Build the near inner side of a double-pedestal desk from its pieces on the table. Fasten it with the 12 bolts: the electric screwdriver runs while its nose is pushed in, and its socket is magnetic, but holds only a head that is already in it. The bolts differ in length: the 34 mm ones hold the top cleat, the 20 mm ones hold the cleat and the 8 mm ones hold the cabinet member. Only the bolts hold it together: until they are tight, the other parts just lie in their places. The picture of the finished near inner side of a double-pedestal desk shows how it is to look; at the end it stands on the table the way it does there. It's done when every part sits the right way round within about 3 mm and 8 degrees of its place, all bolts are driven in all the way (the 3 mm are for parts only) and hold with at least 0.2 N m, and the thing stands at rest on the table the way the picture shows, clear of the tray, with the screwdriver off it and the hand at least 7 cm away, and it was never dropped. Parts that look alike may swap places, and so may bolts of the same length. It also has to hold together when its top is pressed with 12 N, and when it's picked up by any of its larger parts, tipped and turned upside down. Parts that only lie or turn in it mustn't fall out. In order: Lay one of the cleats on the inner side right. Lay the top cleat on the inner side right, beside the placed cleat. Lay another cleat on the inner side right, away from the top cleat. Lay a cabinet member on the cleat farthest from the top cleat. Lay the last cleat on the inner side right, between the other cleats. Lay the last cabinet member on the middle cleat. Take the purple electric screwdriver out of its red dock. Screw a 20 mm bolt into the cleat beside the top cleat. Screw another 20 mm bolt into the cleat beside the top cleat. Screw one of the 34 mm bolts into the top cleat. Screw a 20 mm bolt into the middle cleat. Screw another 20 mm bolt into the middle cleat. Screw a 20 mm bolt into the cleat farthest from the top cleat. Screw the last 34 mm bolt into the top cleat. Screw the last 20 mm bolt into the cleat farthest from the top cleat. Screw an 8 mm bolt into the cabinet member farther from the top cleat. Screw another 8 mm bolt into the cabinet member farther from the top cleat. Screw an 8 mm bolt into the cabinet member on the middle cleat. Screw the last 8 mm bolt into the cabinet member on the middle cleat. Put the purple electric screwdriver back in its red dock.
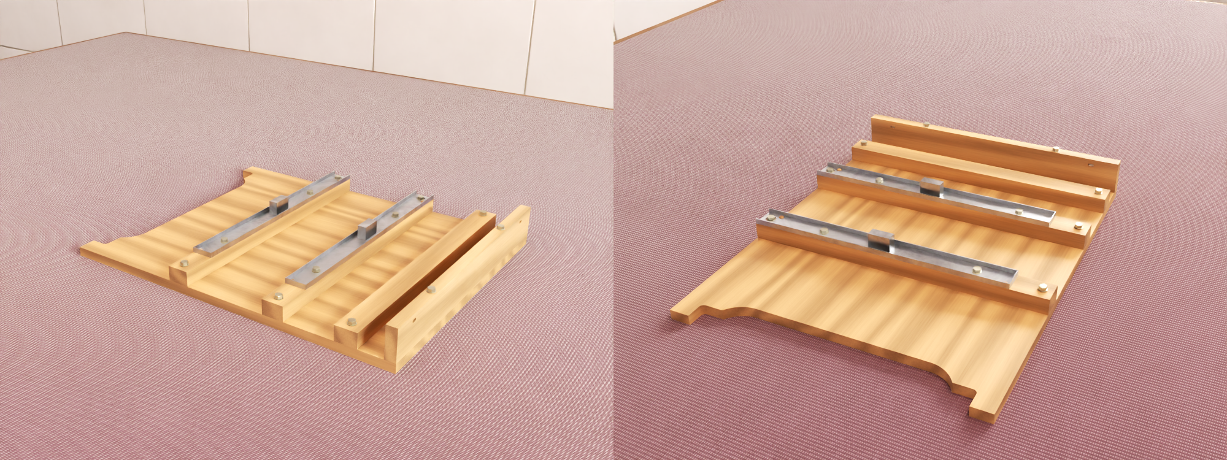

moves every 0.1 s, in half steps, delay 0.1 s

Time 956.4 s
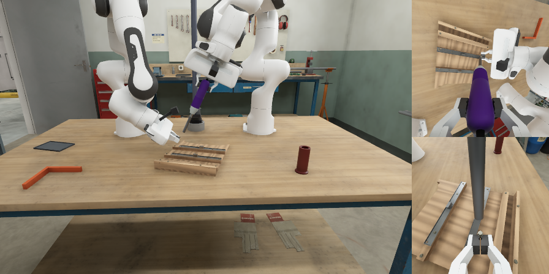C520 R478583469582557503503500400002e417454525 L501533470458591499409458497033e573442569

hold
hold
R500500500
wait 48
R500498500500500500505
R503496501
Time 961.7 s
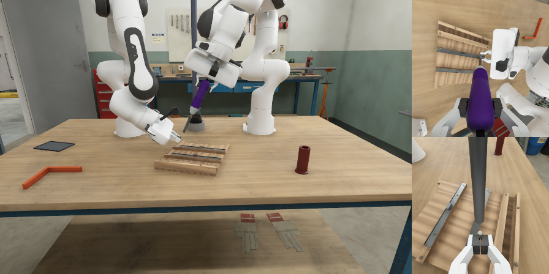C520 R478583469582557503503500400002e417454525 L501533470458591499409458497033e573442569

R504494501
R507492502
R509488501
R509486501
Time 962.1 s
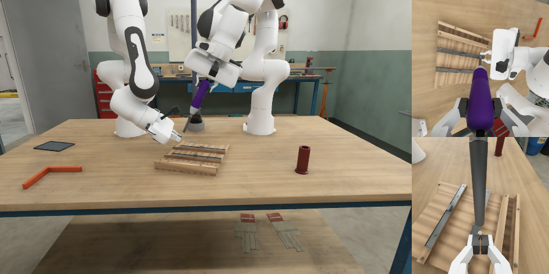C520 R479581469582556503503500400002e417453526 L501533470458591499409458497033e573442569

R509488501
R506488500
R504488501
R504488499
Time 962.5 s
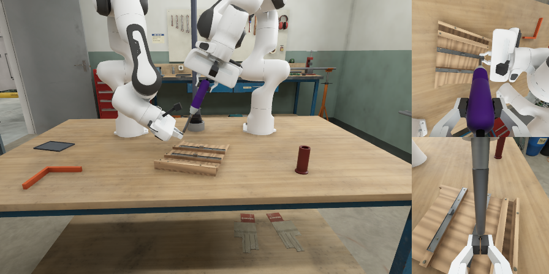C520 R481579470582557503503500400002e417452528 L501533470458591499409458497033e573442569

R504490501
R506490500
R506490500
hold
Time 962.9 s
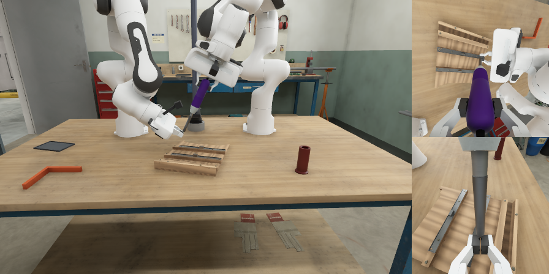C520 R481578470582557503503500400002e417451529 L501532470458591499409458497033e573442569

R504492499
hold
L496506501
R503496501 L498504501
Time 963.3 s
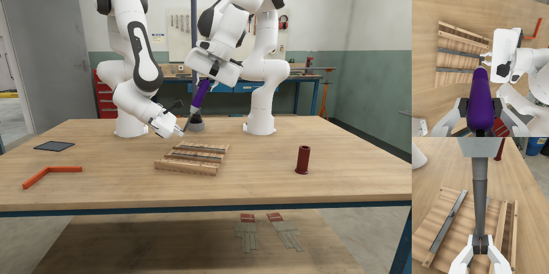C520 R481577470582557503503500400001e417451529 L502532470458591499409458497033e573442569

R503498501 L498504501
R500500500
R500502500
hold
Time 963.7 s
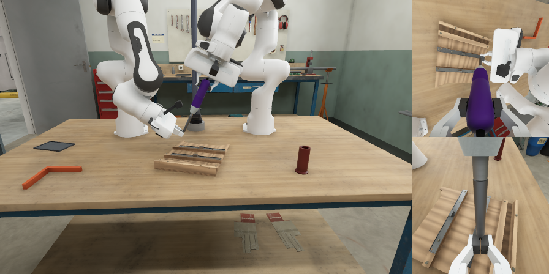C520 R481577470582557503503500400001e417451529 L501533470458591499409458497033e573442569

R500500500
hold
hold
hold
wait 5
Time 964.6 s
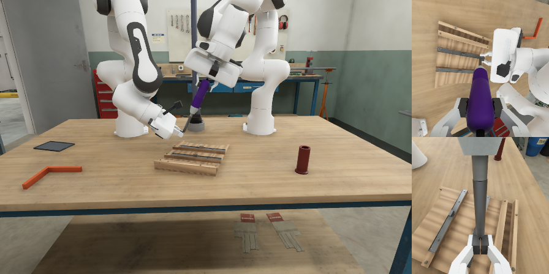C520 R481578470582557503503500400001e417452529 L501533470458591499409458497033e573442569

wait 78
R502500499500500500514
R502500499500500500508
hold
hold
hold
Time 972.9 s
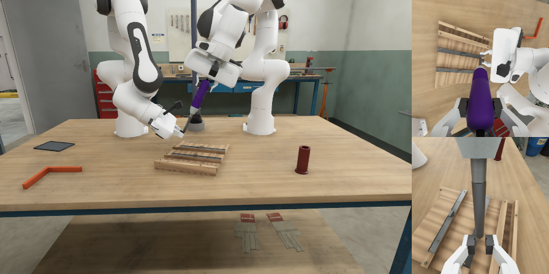C520 R482577470582557503503500400010e417452529 L501533470458591499409458497033e573442569

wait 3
R498500501
hold
R494498500
R487492500
R480486498
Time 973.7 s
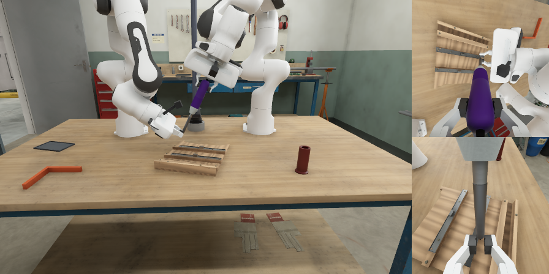C520 R481577470582557503503500400010e417451529 L501533470457590499410457497033e573442569

R467478496501500502500 L502500499
R454472495499500504500 L496500501
R438464492499500511500 L486502503500500494500
R426458487499500517500 L474508505501500489500
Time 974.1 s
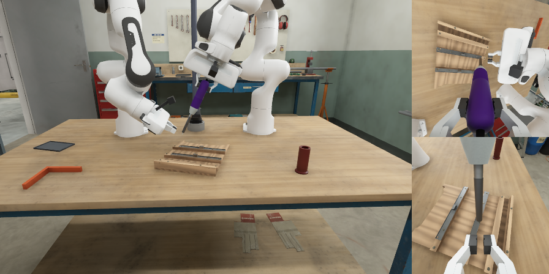C520 R471571469580560503503500400009e412448536 L500533470459591499409459497033e573443568

R414454483500500523500 L456518509500500481500
R411454482498500526500 L441524512500500475500
R411452480499500528500 L431530515500502470500
R415452480499500528500 L429534516502502470500
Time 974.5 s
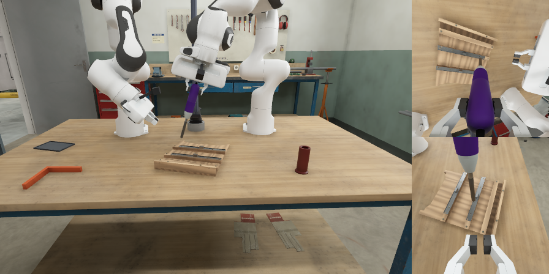C520 R453562465569573502503500400009e405444548 L489539472477597499403477496033e568444560

R421456480500500525500 L431534515501502472500
R432464485500500523500 L439534512500500475500
R450474490499500517500 L455532509500500481500
R468484494499500511500 L469528508501500489500
